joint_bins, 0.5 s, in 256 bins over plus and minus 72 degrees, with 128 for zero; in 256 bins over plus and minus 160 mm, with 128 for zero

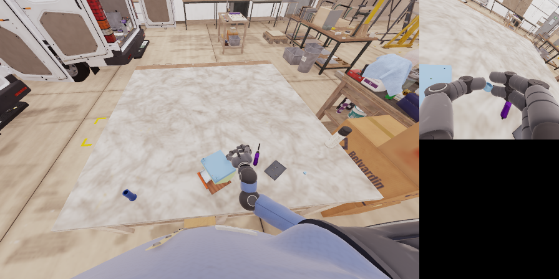R joints -4 36 -48 133 61 -51 66, 607 -212 243, 88 -5 -48, 13 -93 34, 6, tips 0 -17 159, 15 9 158, -15 14 160. Torso joints 910. Base. Head -4 51. Camera 128 -12 959, 62 -4 -78, -7 -100 0

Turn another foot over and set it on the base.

129 103 121 113 141 164 124 0 128 128 128 128 128 128 128 128 128 128 128 128 128 128 128
